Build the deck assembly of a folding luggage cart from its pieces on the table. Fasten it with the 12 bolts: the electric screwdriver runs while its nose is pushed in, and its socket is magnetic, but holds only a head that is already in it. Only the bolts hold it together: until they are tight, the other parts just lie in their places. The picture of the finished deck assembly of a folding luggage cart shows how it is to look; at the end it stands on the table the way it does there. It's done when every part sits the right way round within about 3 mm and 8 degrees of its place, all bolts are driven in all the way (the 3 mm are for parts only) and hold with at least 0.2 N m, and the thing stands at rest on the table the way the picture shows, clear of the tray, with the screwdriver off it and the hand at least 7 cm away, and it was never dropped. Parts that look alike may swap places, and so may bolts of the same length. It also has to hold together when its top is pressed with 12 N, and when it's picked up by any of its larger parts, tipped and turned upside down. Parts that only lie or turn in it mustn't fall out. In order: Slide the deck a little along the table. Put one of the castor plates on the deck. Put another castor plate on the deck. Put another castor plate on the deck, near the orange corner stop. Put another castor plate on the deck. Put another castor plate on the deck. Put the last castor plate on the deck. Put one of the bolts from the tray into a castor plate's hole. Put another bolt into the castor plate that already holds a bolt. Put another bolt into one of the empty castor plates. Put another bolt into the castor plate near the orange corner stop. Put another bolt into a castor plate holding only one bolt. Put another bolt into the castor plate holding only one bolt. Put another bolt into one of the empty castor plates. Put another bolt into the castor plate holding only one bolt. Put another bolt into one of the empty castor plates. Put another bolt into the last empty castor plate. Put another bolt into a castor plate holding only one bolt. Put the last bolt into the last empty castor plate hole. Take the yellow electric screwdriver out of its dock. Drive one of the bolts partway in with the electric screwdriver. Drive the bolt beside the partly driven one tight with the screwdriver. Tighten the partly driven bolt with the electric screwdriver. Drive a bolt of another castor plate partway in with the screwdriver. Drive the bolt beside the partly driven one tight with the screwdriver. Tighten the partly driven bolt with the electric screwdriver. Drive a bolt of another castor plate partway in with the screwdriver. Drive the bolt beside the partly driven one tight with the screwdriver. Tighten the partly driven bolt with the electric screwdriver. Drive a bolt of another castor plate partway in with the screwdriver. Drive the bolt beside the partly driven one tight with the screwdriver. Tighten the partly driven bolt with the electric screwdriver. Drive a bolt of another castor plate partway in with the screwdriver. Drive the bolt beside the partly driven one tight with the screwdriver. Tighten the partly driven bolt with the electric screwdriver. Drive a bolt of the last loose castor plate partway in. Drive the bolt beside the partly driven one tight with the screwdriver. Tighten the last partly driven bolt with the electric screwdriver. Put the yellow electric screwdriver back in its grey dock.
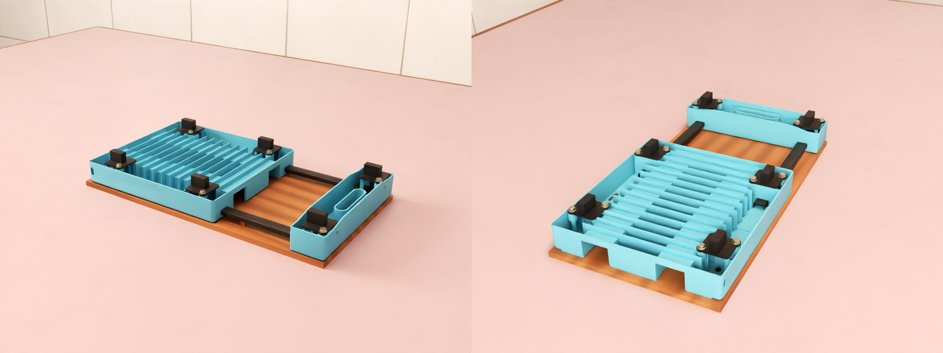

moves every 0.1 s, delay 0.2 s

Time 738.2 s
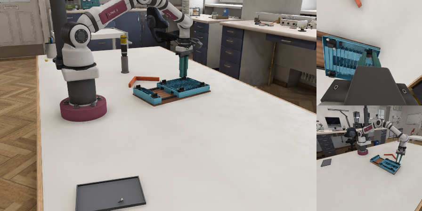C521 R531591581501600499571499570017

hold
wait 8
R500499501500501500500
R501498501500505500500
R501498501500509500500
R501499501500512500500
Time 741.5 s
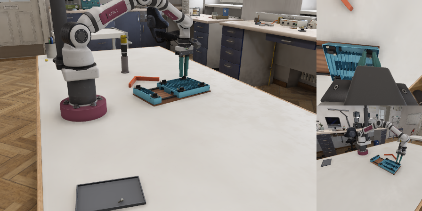C521 R531591581501600499582499557017

hold
hold
hold
hold
hold
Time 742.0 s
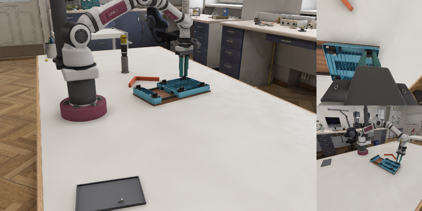C521 R531591581501600499582499557017

hold
hold
hold
hold
hold
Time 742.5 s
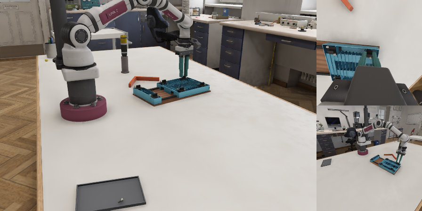C521 R531591581501600499582499557017

hold
hold
hold
hold
hold
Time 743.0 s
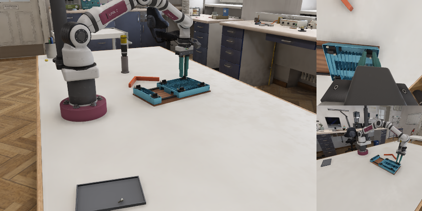C521 R531591581501600499582499557017

hold
hold
hold
hold
hold
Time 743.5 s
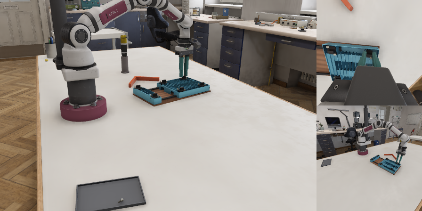C521 R531591581501600499582499557017

hold
hold
hold
hold
hold
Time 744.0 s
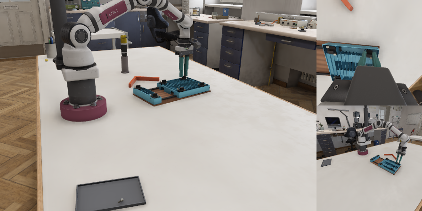C521 R531591581501600499582499557017

hold
hold
hold
hold
hold
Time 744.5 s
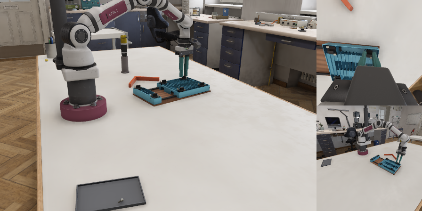C521 R531591581501600499582499557017

hold
hold
hold
hold
hold
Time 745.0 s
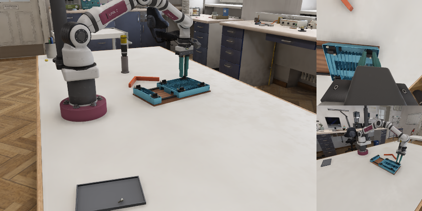C521 R531591581501600499582499557017

hold
hold
hold
hold
hold
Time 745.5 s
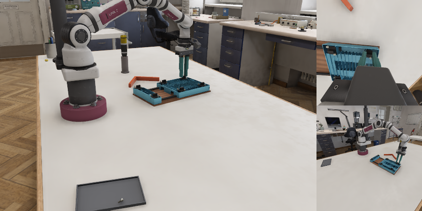C521 R531591581501600499582499557017

hold
hold
hold
hold
hold
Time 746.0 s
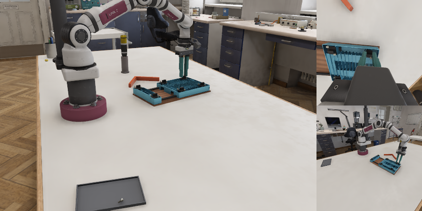C521 R531591581501600499582499557017

hold
hold
hold
hold
hold
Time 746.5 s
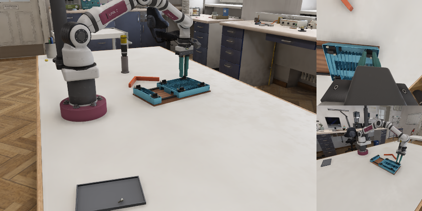C521 R531591581501600499582499557017

hold
hold
hold
hold
hold
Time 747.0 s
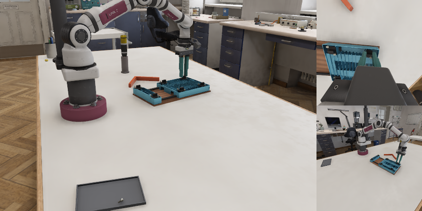C521 R531591581501600499582499557017

hold
hold
hold
hold
hold
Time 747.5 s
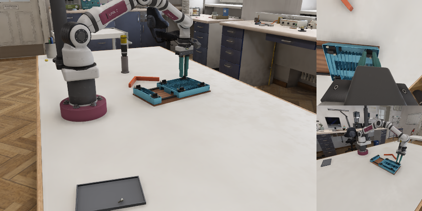C521 R531591581501600499582499557017

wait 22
R500503500500500500510
hold
hold
R500501500
hold
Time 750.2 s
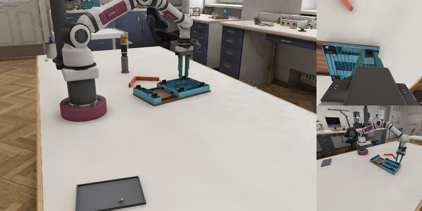C521 R531591581501600499582500557027

R500496500
R500491500
R498489493499502499500
R496491481498504498500
R493494466496506498500
R490497453494509497500
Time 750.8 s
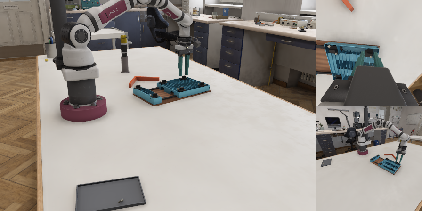C521 R531589580502600499583499556027

R489499445492510496500
R488500442491511496500
R488500442490511497500
R487500441490511497500
R487500441490511497500
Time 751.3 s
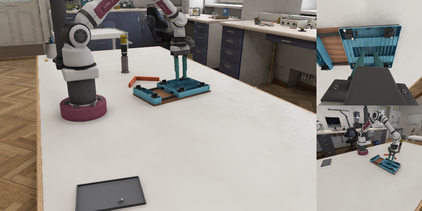C521 R526587557508599489590498543027

R487499441490511498500
R488499442490511498500
R489500442490511498500
R488500442489511499500
R487499442489511499500
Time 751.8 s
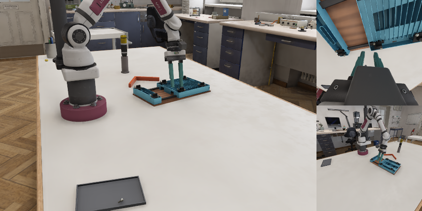C521 R519587527509596472597499525027

R486500442490511499500
R486500441490511499500
R487500442490511500500
R487500442490511500500
R486501442490512501500
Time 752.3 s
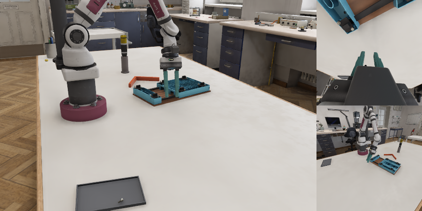C521 R512587496503590456600499506027

R487501443490512501500
R487502444490511501500
R486502444490511501500
R486503444490511501500
R486504444491511502500
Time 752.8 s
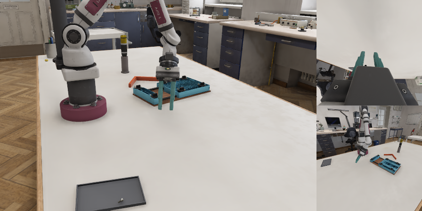C521 R505588467492582444599500485027

R485504444491511502500
R485504443491511502500
R486504443491511502500
R486504444492511503500
R486504445492510503500
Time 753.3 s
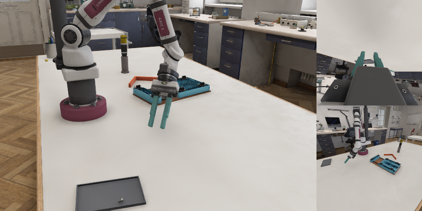C521 R497590438477574436594500466027

R486504445492510503500
R486503444492511504500
R485503444492511504500
R485504444493510504500
R484504444493510504500
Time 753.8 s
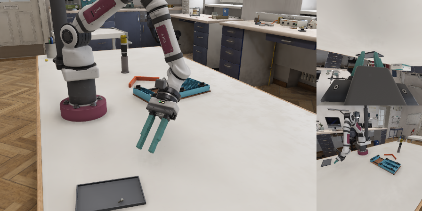C521 R490592409459564435585501447027

R485504445493510504500
R486504445493510505500
R489504456491508507500
R492504472489505509500
R496503486490502508500
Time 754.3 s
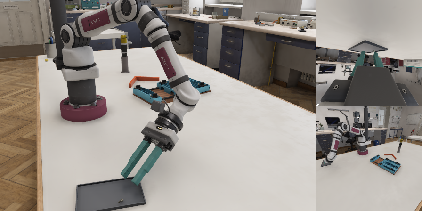C521 R482595381442553439573501431027

hold
hold
R500500500499499501500
hold
hold
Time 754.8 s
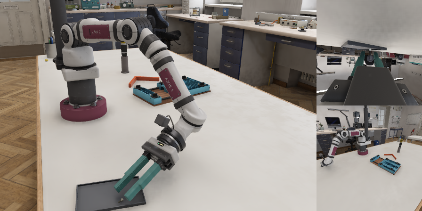C521 R479596373434540437569500428027

hold
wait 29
R500500498500497500497
R498501496500491500500
R498502496500490500500
R499501498500494500497
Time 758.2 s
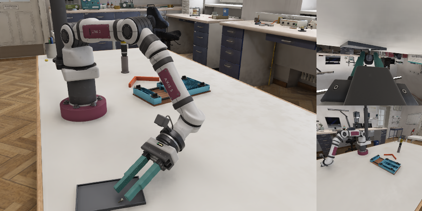C521 R479596372436539434572500431025

hold
R500500500500500500497
hold
R500500500500500500497
hold
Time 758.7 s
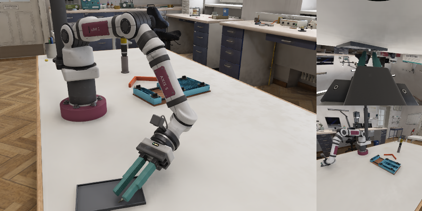C521 R479596372441539429577500436018

R500500500500500500497
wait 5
R500500500500500500503
hold
hold
R499502500500500500497
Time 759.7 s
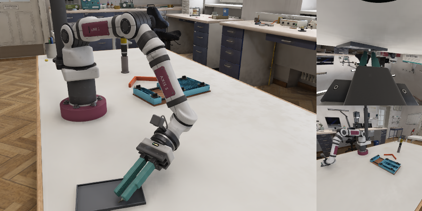C521 R479596372441539429577500436012

R499503500
R500504500
R500503500
R500503500
R500503500
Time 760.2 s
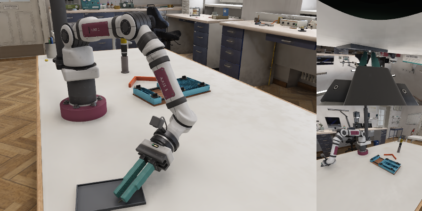C521 R478597372441539429577500436012

R500503500
R500503500500500499503
R500500500500500500500
hold
R500500500501500500497
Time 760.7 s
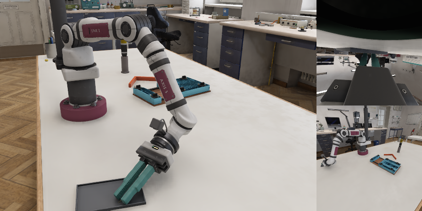C521 R478598372441539429577499436012

hold
hold
R500500499500500500506
R500500500
hold
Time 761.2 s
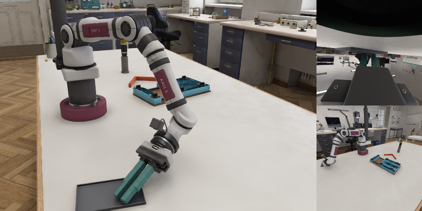C521 R478598372441539429577500436011

hold
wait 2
R500500500500500499497
hold
R500500500500500500497
hold
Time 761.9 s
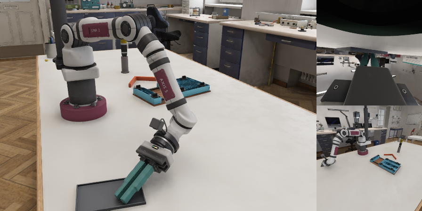C521 R478598372441540429577500436007

hold
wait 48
R500497500
R500493500
R501491505504501496500
R502491513510503492500
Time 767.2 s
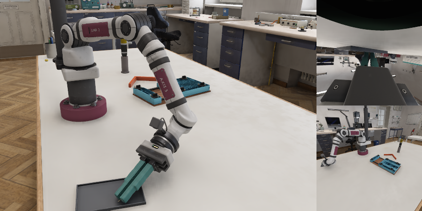C521 R478597372441540429577500436006

R504492530511507491500
R506494546508512492500
R508496555506515494500
R508497558506516494500
R508497558506516494500
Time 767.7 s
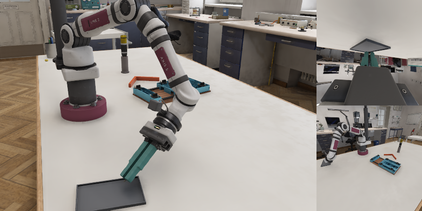C521 R481593386440555442569499428006

R509497558506516494500
R509496558505516493500
R508496558505516493500
R508496559505517493500
R509497558505517493500
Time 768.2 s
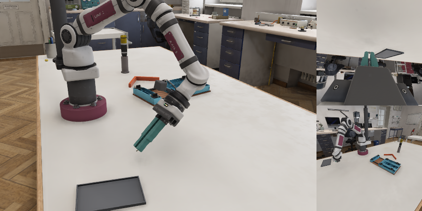C521 R485591416435567464548498412006

R510497558504516492500
R510497558503516492500
R511497558503516492500
R511497558503516492500
R511497558503516492500
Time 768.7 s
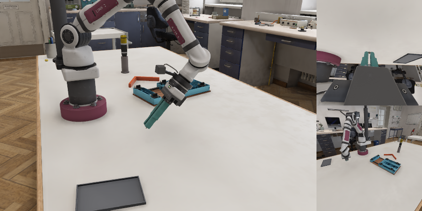C521 R491590446438577485522498402006

R511498557502516491500
R512498557502516491500
R512498557501515491500
R512498557501515491500
R512499557501515491500
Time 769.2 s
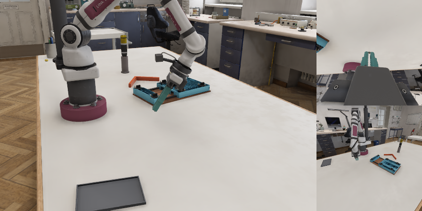C521 R497588475449586501495498400006

R512499557500515491500
R512500556499515490500
R512500556499515490500
R513500556499515491500
R513500556498515491500
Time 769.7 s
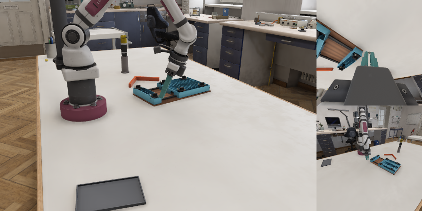C521 R503588505465593509470498405006

R513500554498514491500
R513500555497514491500
R513499555497514491500
R513499556496514491500
R513500555496514491500
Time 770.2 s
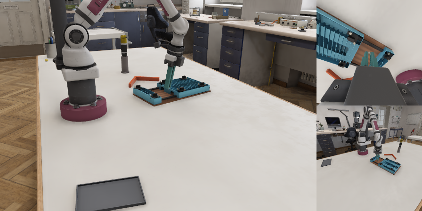C521 R510588533482598508447498415006

R512500555496514492500
R512499555496514492500
R511499554495514492500
R511499553494514493500
R509501545495512494500
